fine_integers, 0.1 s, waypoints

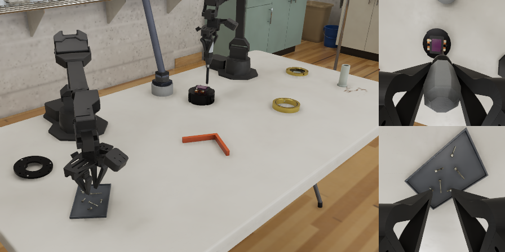R 495 -684 56, -2 0 -100, -29 96 1, 30. L 190 96 222, -1 -2 -100, -45 89 -2, 33. Camera 1310 -1138 703, -63 63 -45, 70 71 2
49503,-68442,5613,4624,-30928,-109,3041,19028,9566,22169,7189,-30461,323,3307

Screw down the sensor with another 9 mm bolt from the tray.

49543,-68436,5695,4599,-30985,-113,3087,19026,9571,21976,7241,-30401,323,2869
